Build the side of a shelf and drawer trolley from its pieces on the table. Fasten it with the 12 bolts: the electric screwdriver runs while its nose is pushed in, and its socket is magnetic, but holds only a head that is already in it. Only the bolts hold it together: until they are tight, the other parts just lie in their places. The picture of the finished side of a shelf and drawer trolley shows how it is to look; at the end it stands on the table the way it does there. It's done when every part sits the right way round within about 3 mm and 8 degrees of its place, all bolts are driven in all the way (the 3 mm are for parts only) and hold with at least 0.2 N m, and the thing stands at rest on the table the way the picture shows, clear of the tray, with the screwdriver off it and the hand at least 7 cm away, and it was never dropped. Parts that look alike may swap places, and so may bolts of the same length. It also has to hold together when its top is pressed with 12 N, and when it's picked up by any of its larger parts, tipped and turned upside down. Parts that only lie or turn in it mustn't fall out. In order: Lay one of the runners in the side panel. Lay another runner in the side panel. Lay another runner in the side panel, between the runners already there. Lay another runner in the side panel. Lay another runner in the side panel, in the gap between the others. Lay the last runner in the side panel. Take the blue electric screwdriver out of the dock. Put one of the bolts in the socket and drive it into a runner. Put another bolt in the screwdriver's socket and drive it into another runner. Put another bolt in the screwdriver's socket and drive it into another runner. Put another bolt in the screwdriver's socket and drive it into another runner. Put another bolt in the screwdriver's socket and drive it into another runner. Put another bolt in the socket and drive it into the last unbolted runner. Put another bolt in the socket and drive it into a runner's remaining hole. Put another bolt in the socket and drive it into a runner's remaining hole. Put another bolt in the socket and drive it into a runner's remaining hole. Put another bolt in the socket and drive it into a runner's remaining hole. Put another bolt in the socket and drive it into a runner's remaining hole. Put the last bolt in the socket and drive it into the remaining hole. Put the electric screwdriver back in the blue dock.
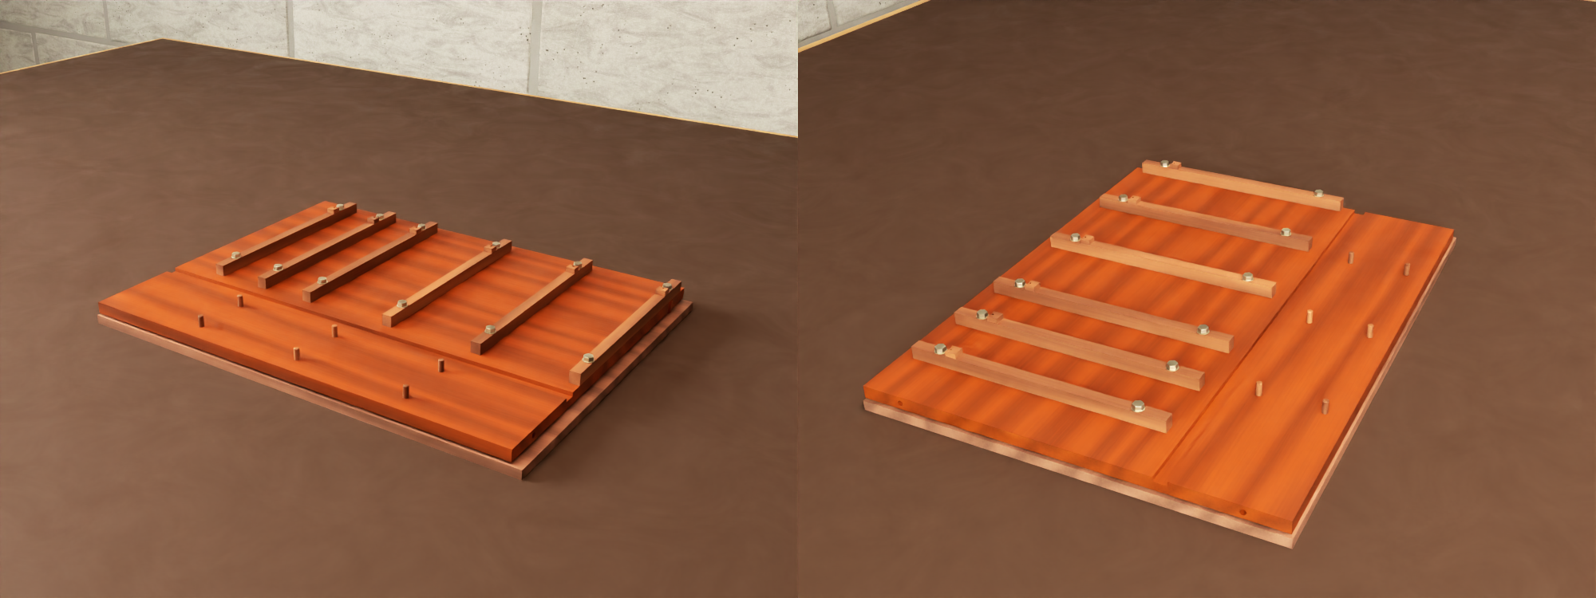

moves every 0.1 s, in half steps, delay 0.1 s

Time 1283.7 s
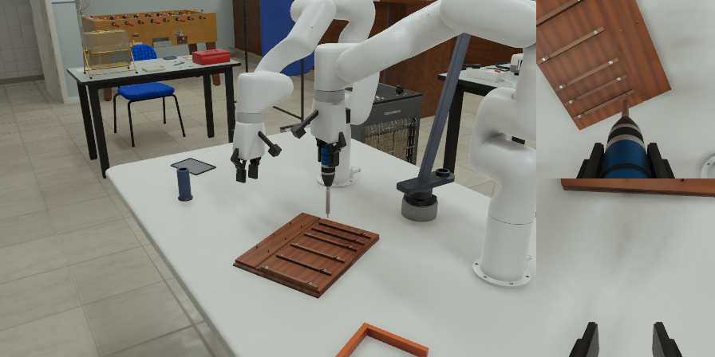C523 R482641596492599489442486420047e561530658 L537618567501600500453500588037e628530517

hold
L500498500500498500500
hold
hold
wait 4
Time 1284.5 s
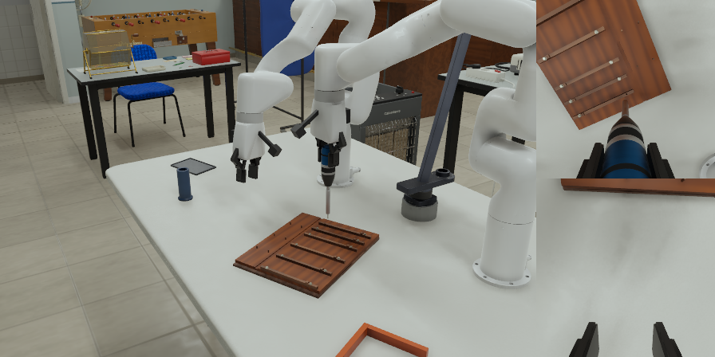C523 R482641596492599489442486420047e561530658 L537618567501600500452500588037e628530517

hold
hold
hold
hold
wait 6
